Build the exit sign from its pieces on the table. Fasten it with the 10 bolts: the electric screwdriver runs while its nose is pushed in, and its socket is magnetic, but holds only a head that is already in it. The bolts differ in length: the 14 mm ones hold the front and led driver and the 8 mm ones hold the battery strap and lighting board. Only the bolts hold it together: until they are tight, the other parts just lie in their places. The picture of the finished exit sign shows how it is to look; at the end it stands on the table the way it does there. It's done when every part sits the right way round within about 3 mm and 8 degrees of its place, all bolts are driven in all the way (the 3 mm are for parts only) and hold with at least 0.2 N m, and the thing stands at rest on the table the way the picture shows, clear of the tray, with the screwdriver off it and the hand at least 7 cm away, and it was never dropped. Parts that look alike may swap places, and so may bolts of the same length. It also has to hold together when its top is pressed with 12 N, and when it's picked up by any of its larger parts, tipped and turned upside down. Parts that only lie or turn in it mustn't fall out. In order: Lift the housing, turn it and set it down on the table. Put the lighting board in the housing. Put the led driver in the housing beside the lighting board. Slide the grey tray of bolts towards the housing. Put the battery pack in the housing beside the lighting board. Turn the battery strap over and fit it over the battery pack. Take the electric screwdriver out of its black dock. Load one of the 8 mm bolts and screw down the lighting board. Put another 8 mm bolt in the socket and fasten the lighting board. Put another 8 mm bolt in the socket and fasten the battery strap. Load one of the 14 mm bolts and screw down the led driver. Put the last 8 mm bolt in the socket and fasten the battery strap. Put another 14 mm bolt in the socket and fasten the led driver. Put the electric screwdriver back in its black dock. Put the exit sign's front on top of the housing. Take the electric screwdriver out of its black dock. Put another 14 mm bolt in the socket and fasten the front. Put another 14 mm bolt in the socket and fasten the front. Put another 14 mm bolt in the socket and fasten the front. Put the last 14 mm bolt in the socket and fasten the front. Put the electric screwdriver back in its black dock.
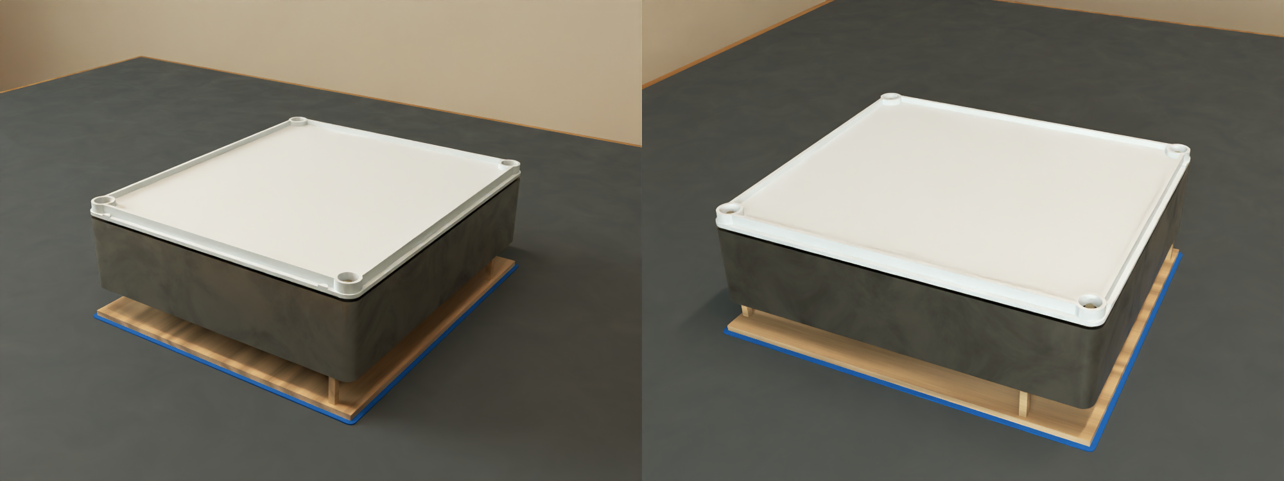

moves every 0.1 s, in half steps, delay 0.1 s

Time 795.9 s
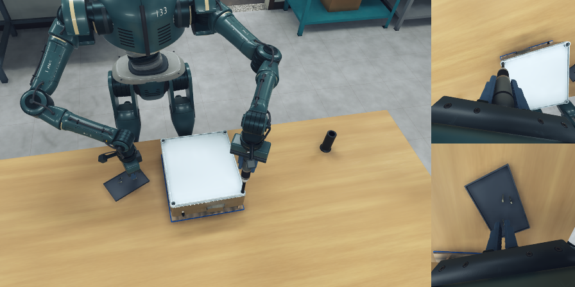C552 R432797441501600501453500588008e362722460 L533741413501600499405501531030e548692487

L500512500
hold
hold
hold
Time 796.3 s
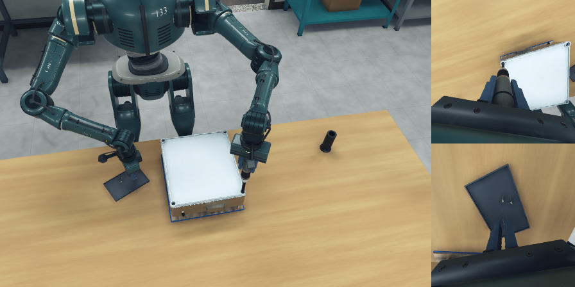C552 R432797441501600501453500588008e362722460 L533741413501600499405501531030e548692487

hold
hold
L500512500
hold
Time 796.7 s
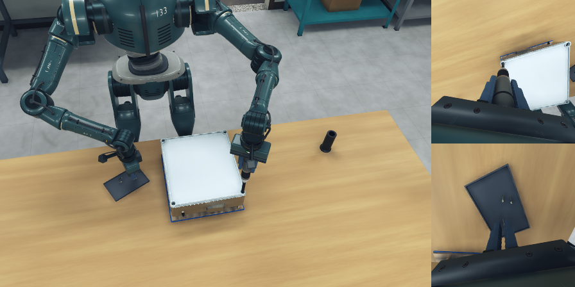C552 R432797441501600501453500588008e362722460 L533741413501600499405501531030e548692487

hold
hold
hold
hold
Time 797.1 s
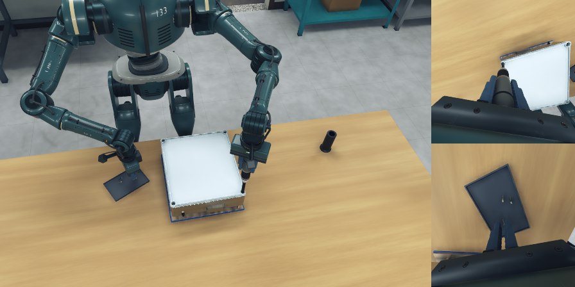C552 R432797441501600501453500588008e362722460 L533742413501600499405501531030e548692487

L500512500
hold
hold
hold
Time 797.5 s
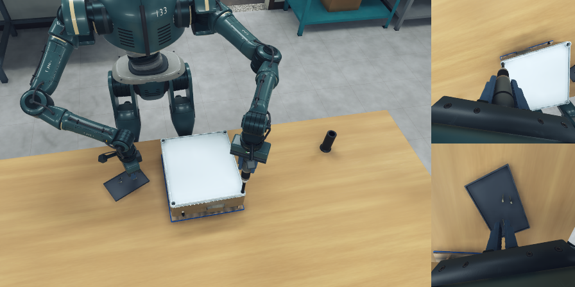C552 R432797441501600501453500588008e362722460 L533742413500600499405501531030e548692487

hold
hold
L500512500
hold
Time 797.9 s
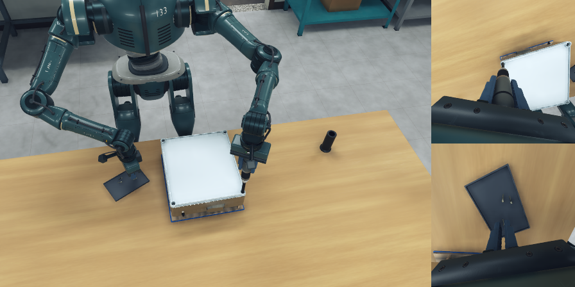C552 R432797441501600501453500588008e362722460 L533742413500600499405501531030e548692487

hold
hold
hold
L500512500
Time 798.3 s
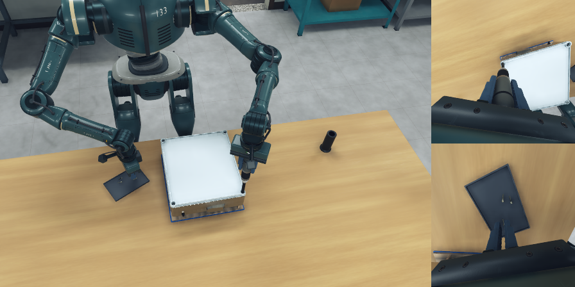C552 R432797441501600501453500588008e362722460 L533742413500600499405501531030e548692487

hold
hold
hold
hold
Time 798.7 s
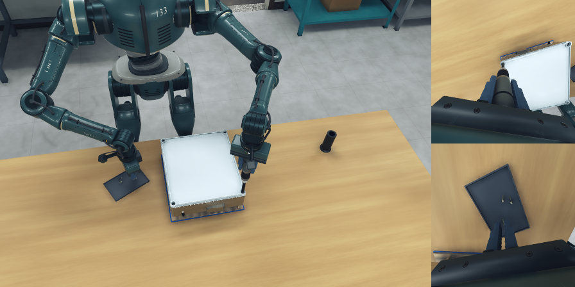C552 R432797441501600501453500588008e362722460 L534742413500600499405501531030e548692487

L500512500
hold
hold
hold
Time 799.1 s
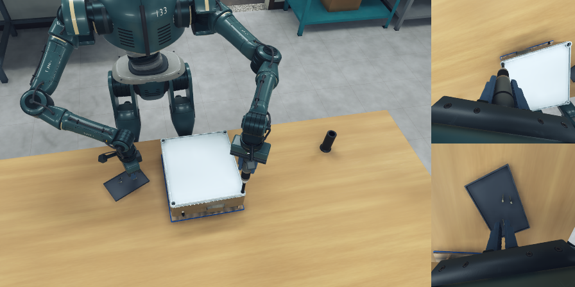C552 R432797441501600501453500588008e362722460 L534742413500600499405501531030e548693487

hold
hold
hold
hold
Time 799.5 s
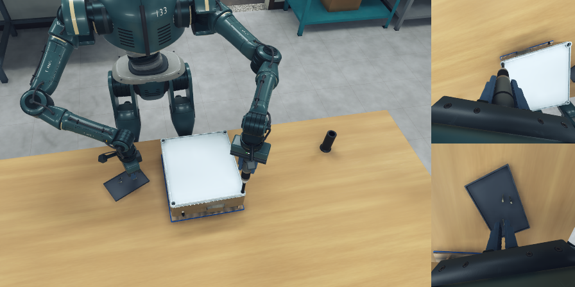C552 R432797441501600501453500588008e362722460 L534742413500600499405501531030e548693487

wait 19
R500502498 L498506500
R500508498500496500500 L500496500
R500514500500490500500 L498480502
R500518500500486500500 L492458503
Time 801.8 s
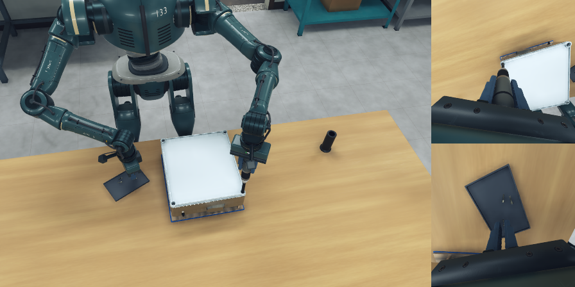C552 R432798441501600501453500588008e363723461 L533742413501600499405501531030e548692487

R500518500500486500500 L477438508
R500518500500490500500 L450454517
R500516498500494500500 L427480527
R502512498 L415494530
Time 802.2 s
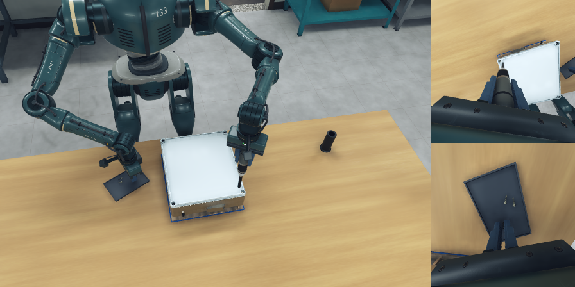C552 R432802441500600501444499583008e364724461 L528733415500600499405500531030e549689487

R500510500 L413496532
L411498532e489502491
R500502500 L411498530
L409496530
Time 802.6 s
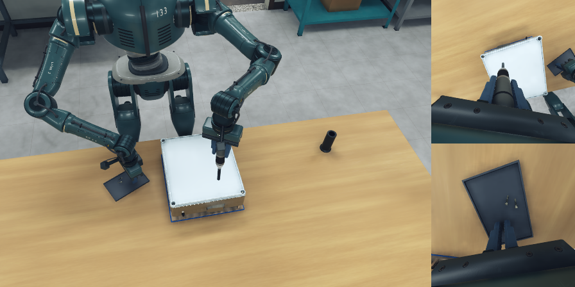C552 R432804441500600501443499582008e364725461 L510732422500600499405500531030e547691486

L409496532
L408498534
L411498532
L419496529
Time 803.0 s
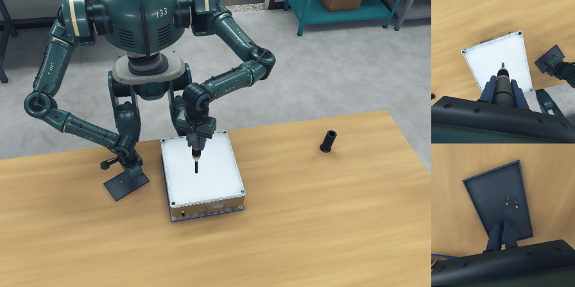C552 R432804441500600501443499582008e364725461 L493732428500600499405500531030e542692482

L431494524
L450494517
L469494511e487492493
hold
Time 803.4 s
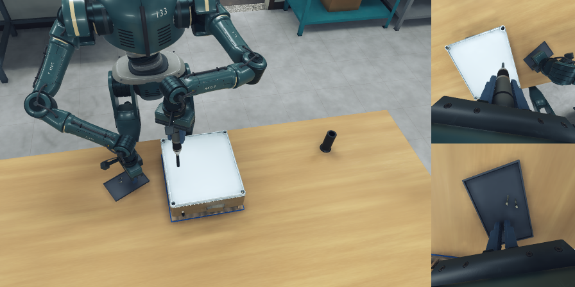C552 R432804441500600501443499582008e364725461 L476731434500600499405500531030e535693478

hold
L500500500
hold
hold
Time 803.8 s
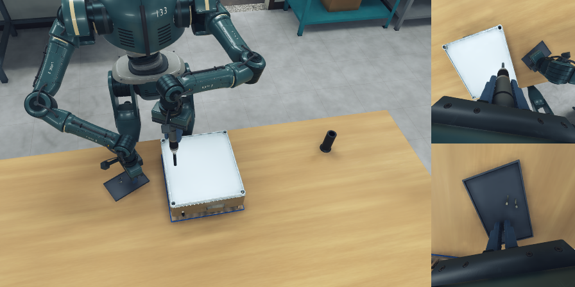C552 R432804441500600501443499582008e364724461 L474731434499600499405500531030e534692478

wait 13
R500500500500500500492
hold
hold
hold
hold
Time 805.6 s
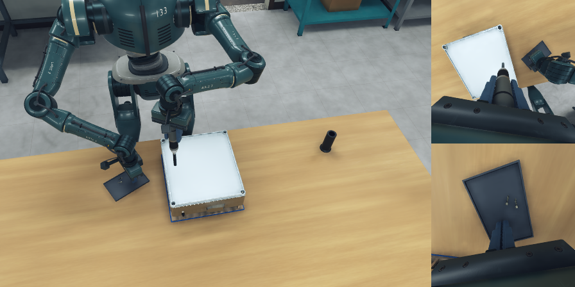C552 R432804441500600501443499582002e364724461 L474731434499600499405500531030e534692478

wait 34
R500488500
R500470500
R504456496499504490500
R511452493498512476500
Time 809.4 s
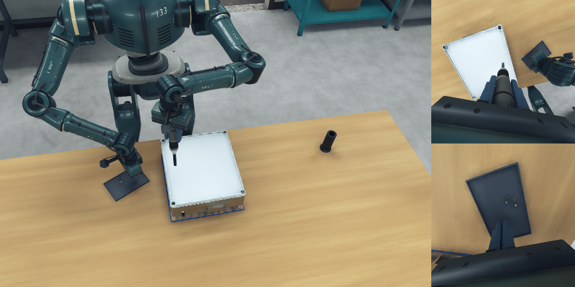C552 R432800441501600501443500582002e364723461 L474731434499600499405500531030e534692478

R515458487500522458500
R522466484502530440500e422498539
R524472482503534428500 L490498497498502500500
R524472482505534424500 L474498494498506500500
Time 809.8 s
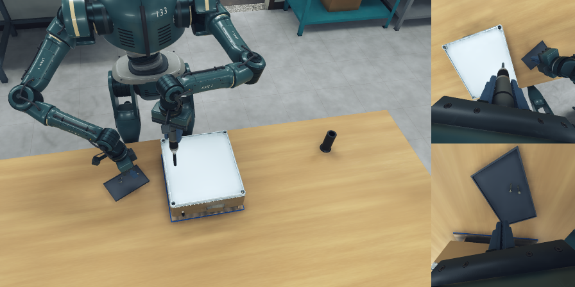C552 R436792438535594498462517591002e352722465 L474731434499600499405500531030e534692478

R522470482511530425500 L455498488500512500500
R520466480515528423500 L439498482500516500500
R518464478517526425500e484550567 L430498479500518500500
R516466479517522429500 L426496479500518500500
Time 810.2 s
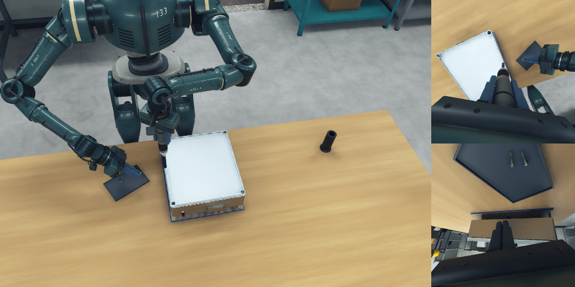C552 R441785434578562492494520598002e340725477 L464731431499600499408500540030e527691475

R514468481518518433500 L423496481498518500500
R512470483518514435500 L423498481498518500500
R509472487515510445500 L435504484500516500500
R505480490512506461500 L457514490500510500500
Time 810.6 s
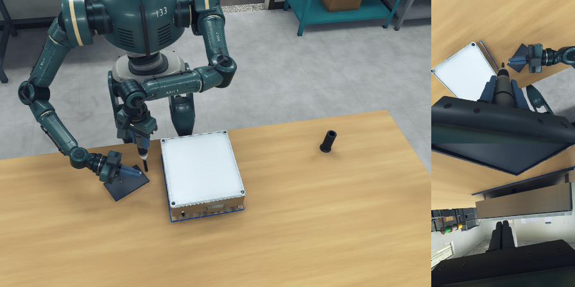C552 R443779431596526488511508599002e344740491 L449731428500600499414500550030e511690470

R505488494506504476500 L478516494498506500500
L492510497
R502498502
hold
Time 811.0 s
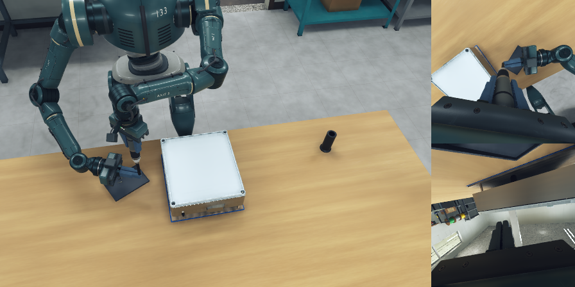C552 R444776429599507485515500599002e350746496 L443734426500600498417501555030e504690470

hold
hold
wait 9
L499498506
L499498512
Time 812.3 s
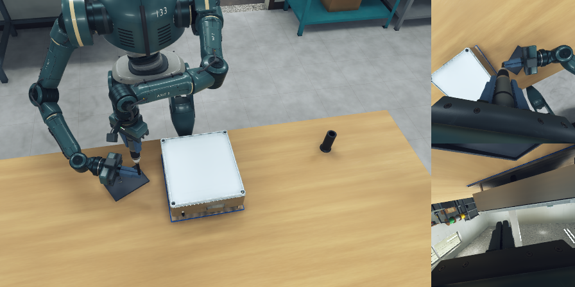C552 R444776429599508485515500599002e350746496 L443734426500600498417501555030e504690470

L499500514
L499500510
L499500506502500500500
hold
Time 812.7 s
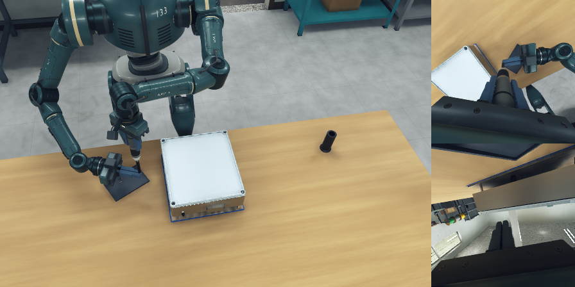C552 R444776429599508485515500599002e350746496 L443734428500600498417501555030e506691470

hold
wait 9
L500500498
L500504498
L500506498500488500500
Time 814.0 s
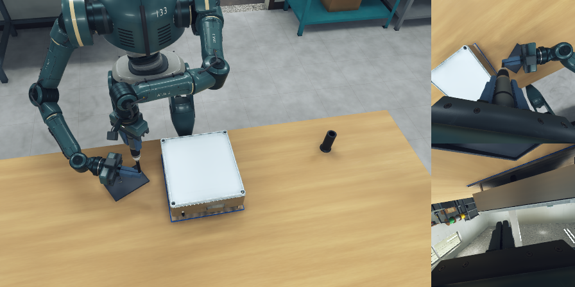C552 R444776429599508485515500599002e350746496 L443734428500600499417500555030e506691470

L500502500500454502500e504500500
L500500500498422502500
L500498500498408502500
L500500498498404502500
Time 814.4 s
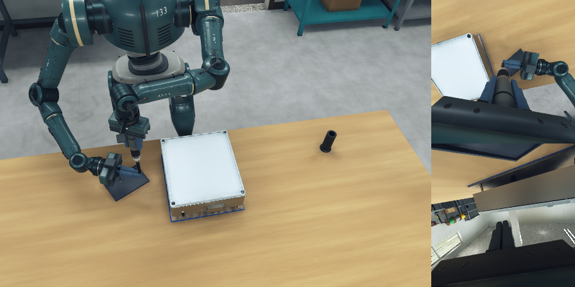C552 R444776429599508485515500599002e350746496 L443735428500600499402500519030e506691470

L498500498498404502500e498504500
L498498498498404502500
R502498502500498498500 L498498498498406502500
L500500500498406502500
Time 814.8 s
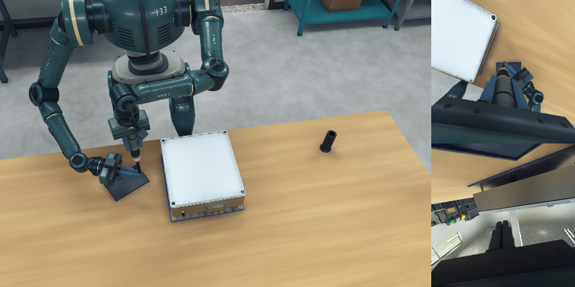C552 R444776429599508485515500599002e350746496 L444735428501600499413500451030e505693470

L500500500498404502500e500506500
L502498500500416500500
L500498500500452500500
L500500500500484500500
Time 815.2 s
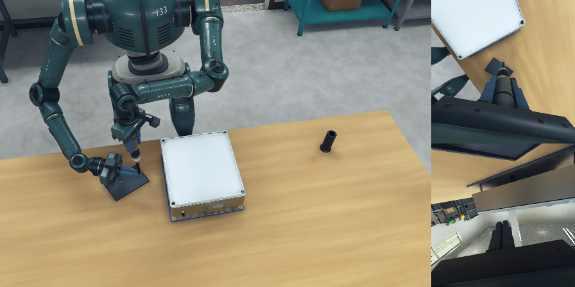C552 R444776429599507486514499599002e351746496 L444735428501600498454498411030e505694470

hold
hold
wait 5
L500498502
L501498506
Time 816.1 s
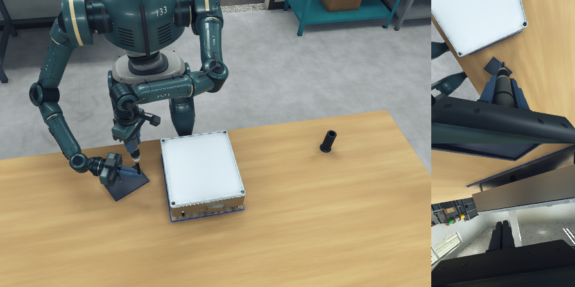C552 R444776429599507486514499599002e351746496 L444735428501600498460498408030e505695470

L503500506
L502504504
L500506502500514500500
L500504502500550500500
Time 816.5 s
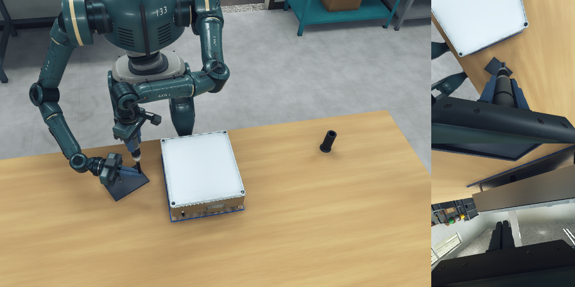C552 R444776429599508486514500599002e351746496 L444735429501600497459498409030e506695470

L500502502502580500500
L500502500500594498500
L500502500500596498500
L500502500500596498500e504488498
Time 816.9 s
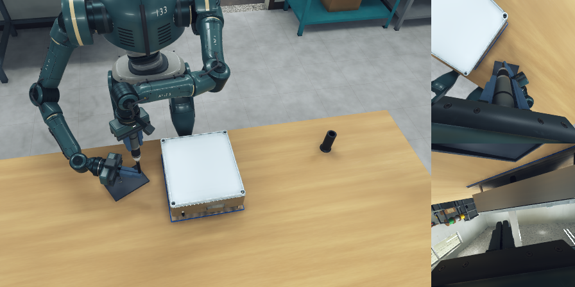C552 R444777429599508486514499599002e351746496 L444735429500600498421499438030e506694470

R500496500 L500502502500594500500
L500502500500594500500
L500502500500596500500
L500504500500596498500
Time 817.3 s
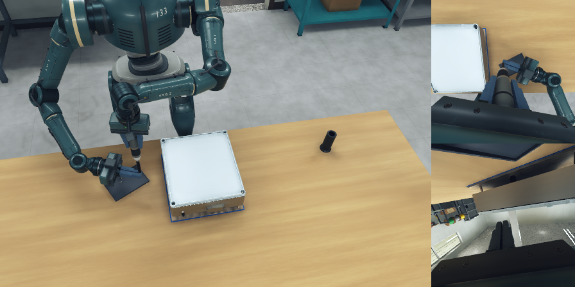C552 R444776429599508486514500599002e350746495 L444735429499600498401499512030e507693470

L500504500500580500500e500490500
Re502500502 L500502500500544500500
L500504500500514500500
hold
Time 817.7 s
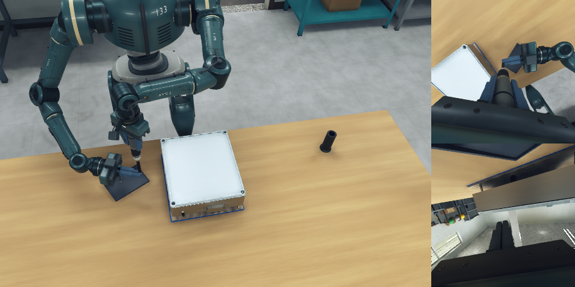C552 R444776429599508486514500599001e351746495 L443735429499600499416500554030e507691470

L500500498
hold
hold
hold
hold
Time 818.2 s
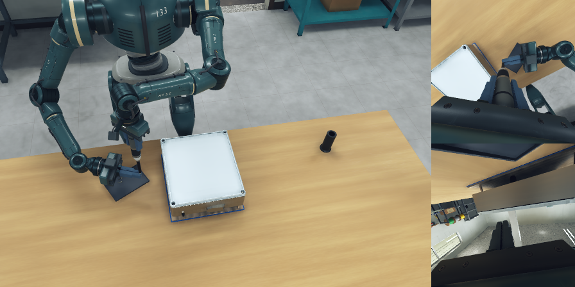C552 R444776429599508486514500599001e350746496 L443735429499600499417500555030e506692470

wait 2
L500500500
L500496500
L500494500
L498494498
L498498496
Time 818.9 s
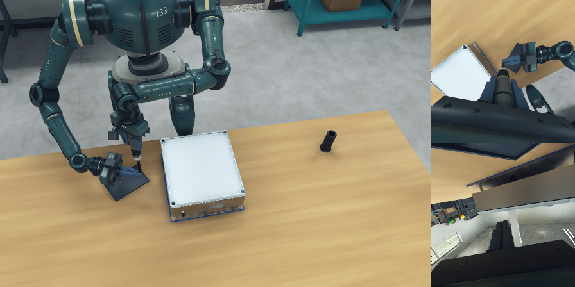C552 R444776429599507486514500599001e350746496 L443735429499600499417500555030e507691470

L498502498
L500504500500482500500
L500502500500446500500e502500500
L500500500500418500500
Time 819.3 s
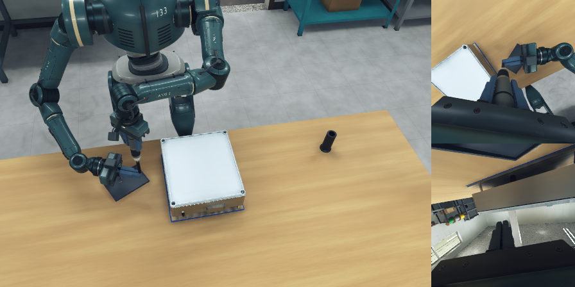C552 R444776429599507486514499599002e350746496 L443735428499600499416500554030e506692470

L500500500498406500500
L500500500498406502500
L500500500500406502500
L500498500500404502500e500504502
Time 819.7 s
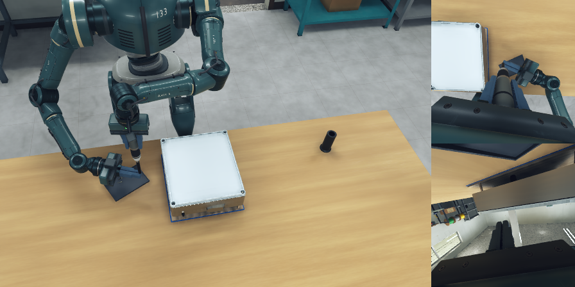C552 R444776429599507486514500599002e350747495 L444735428500600498401500489030e506693470

L500498500500404502500
L500498500498404502500
L500500500498404502500
L500498500498422500500e498502500
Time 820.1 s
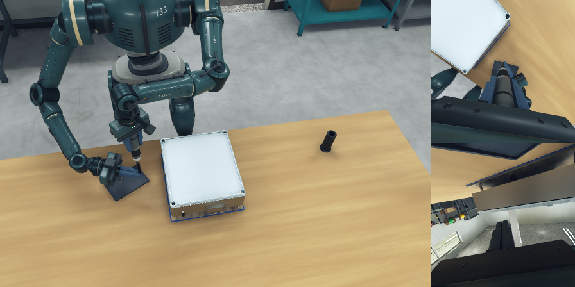C552 R444776429599507486514500599002e351746496 L444736429500600498431499428030e506695470

L500498500498460500500
hold
hold
hold
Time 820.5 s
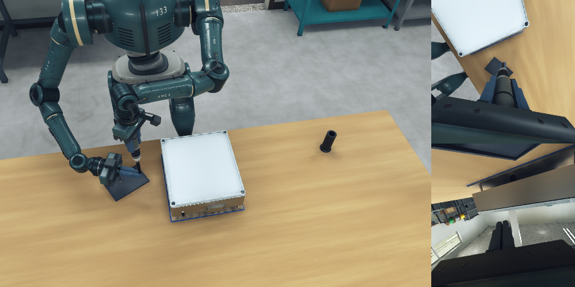C552 R444776429599507486514500599002e351746496 L444736429501600498460499408030e505695470

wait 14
R500500500500500500515
R500500500500500500508
hold
hold
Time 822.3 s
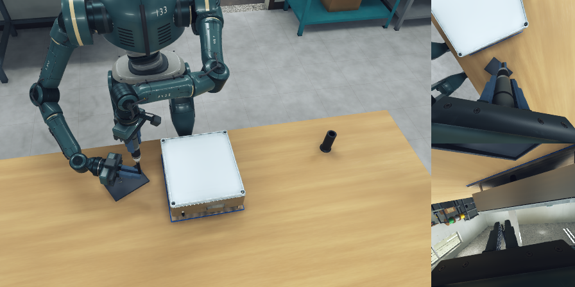C552 R444776429599507486514499599013e351746496 L444736429501600497460498408030e505695470

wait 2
R498500500 L500496500
R484498502 L502486504502504500500
R467498507500500504500 L505474513502510500500
R463506511494500522500 L511476531500532500500e532476499
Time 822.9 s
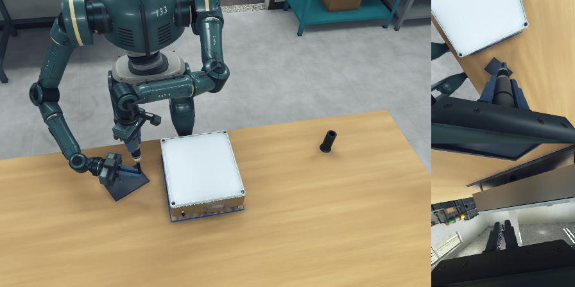C552 R443776429599507486514499599010e350746496 L444735429501600498459499409030e506695470

R467518511486500543500e435452486 L519488550500554500500
R473524512480498558500 L526496563500564500500
R477524512480496564500 L528494569500568500500e557480511
R479524514482496561500 L526498567502566500500
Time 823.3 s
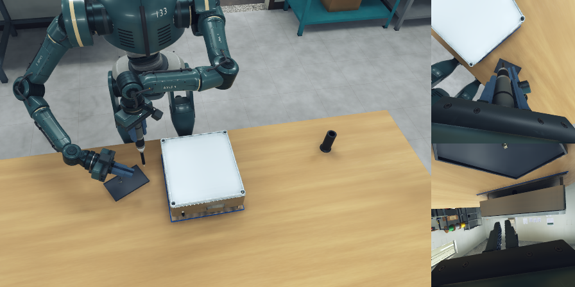C552 R436779432593532484512512599010e338736493 L448731438500600497431498427030e514692471

R481518510485494555500 L523496556502560500500
R481520510487492551500 L521498552502556498500e535498511
R479522512487490557500 L525496559502562498500
R474522516488486567500 L526496569500570500500
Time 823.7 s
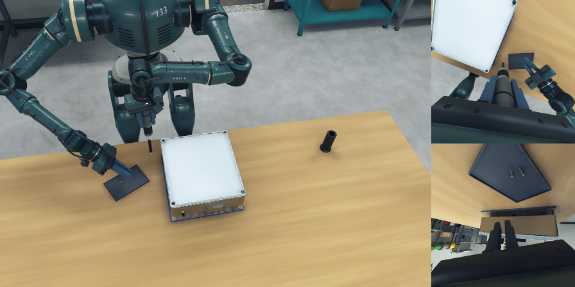C552 R432783434574565483500526597010e333721482 L453731451499600498406499465030e524690473

R471522513489484573500 L528498571500574500500
R467518511491482575500 L528498565502570500500e539478516
R466518515497480574500 L522508548502552498500
R466516517503478575500e572504440 L511520529500532500500e517494508
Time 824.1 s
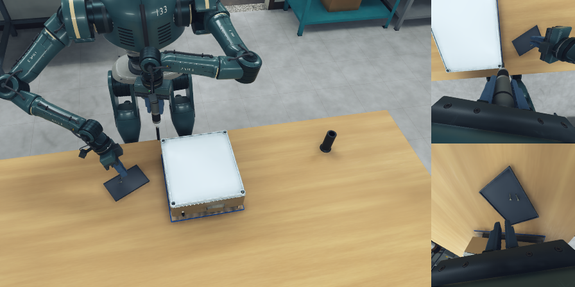C552 R426788437535592482475527593010e339720474 L458731465499600498401499516030e532689477

R468520515505478571500 L505520514502516500500
R471524511506478565500
R479532510506484547500 L500500500
R489538507504492524500
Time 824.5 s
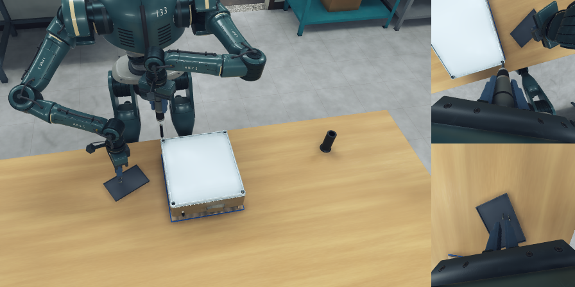C552 R420791440494599486454510588010e354722464 L460734469499600499405499531030e535688478

R497528506
R500512502
R502502500500500500500
hold
